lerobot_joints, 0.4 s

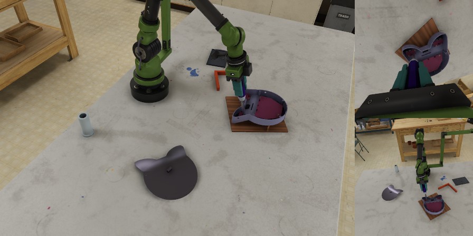R joints 6 8 1 116 -2 50 -22, 396 -6 158, 25 11 -96, 5 99 13, 28. Camera 542 -841 811, -31 64 -70, 90 44 1
{"j1.pos": 5.9, "j2.pos": 8.3, "j3.pos": 0.8, "j4.pos": 115.9, "j5.pos": -1.9, "j6.pos": 49.7, "j7.pos": -21.7, "grip.pos": 29}

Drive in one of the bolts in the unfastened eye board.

{"j1.pos": 1.4, "j2.pos": 15.4, "j3.pos": 0.5, "j4.pos": 104.3, "j5.pos": -14.2, "j6.pos": 63.4, "j7.pos": -15.6, "grip.pos": 0}
